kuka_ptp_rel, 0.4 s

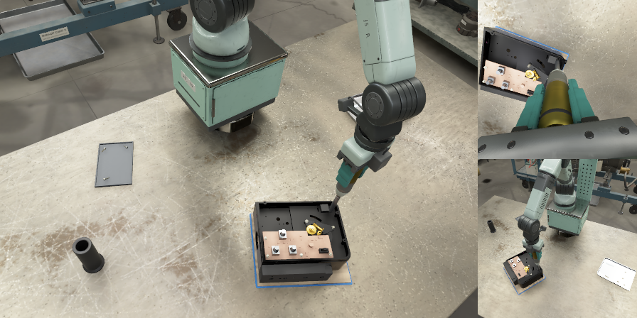R joints -15 35 -18 105 18 43 -12, 473 -7 220, -1 3 -100, 0 100 3, 34. Camera 662 -489 829, -46 40 -80, 57 82 8

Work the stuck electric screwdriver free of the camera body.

PTP_REL {A1 0.75, A2 -0.12, A3 0.43, A4 0.13, A5 0.49, A6 -0.04, A7 -0.81}
GRIP(23.7)
